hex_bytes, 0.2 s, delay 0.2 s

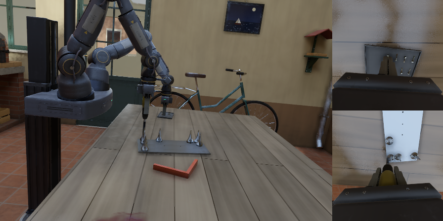R -68 266 1089, -1 100 0, 15 0 -99, 35. L 24 400 1592, -1 100 0, 11 0 99, 1. Base. Camera 415, 2 23 97, 100 -9 0

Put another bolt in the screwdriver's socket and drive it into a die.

800805813800800800FF2800800800800800800FF7800800800
